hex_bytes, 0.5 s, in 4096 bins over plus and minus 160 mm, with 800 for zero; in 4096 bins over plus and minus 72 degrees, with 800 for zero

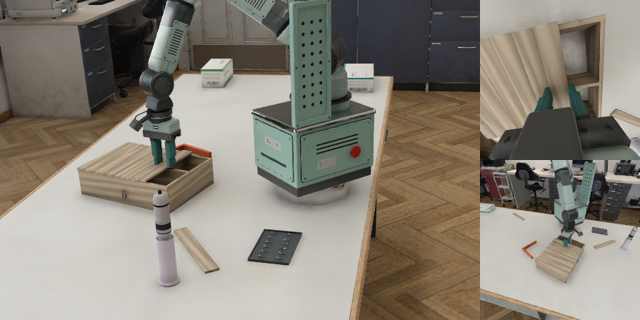R -245 676 1724, 1 100 0, 87 0 -50, 34. Camera 772, -2 37 93, 100 5 0

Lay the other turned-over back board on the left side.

8008047FD8008008007B5
